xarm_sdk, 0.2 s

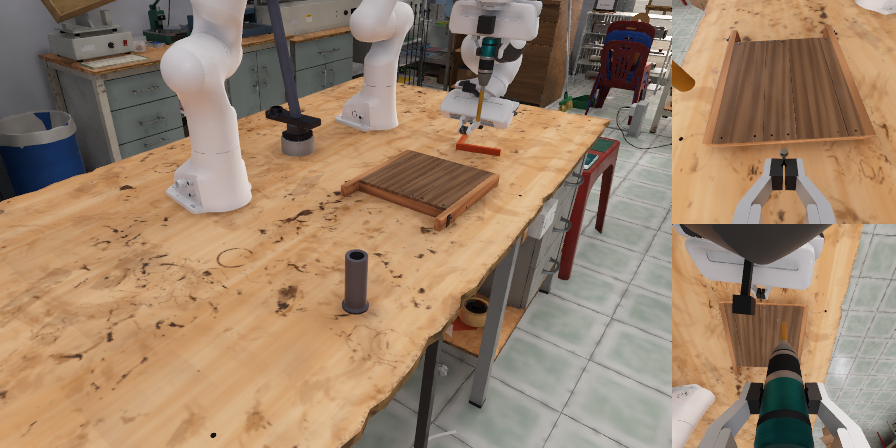R 504 120 330, 0 -1 -100, 100 0 0, 35. L 452 173 112, -6 -79 -61, -100 10 -2, 2. Camera 935 -1072 560, -51 70 -50, 80 59 0
right.set_servo_cartesian([503.7, 119.7, 330.4, -180.0, 0.6, 90.0])
right.set_gripper_position(377)
left.set_servo_cartesian([451.7, 173.3, 112.1, -177.7, -52.6, -97.3])
left.set_gripper_position(20)

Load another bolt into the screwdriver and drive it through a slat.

right.set_servo_cartesian([504.7, 126.7, 330.4, -180.0, 0.4, 90.1])
right.set_gripper_position(3)
left.set_servo_cartesian([469.1, 170.7, 112.9, -179.5, -65.2, -91.3])
left.set_gripper_position(30)
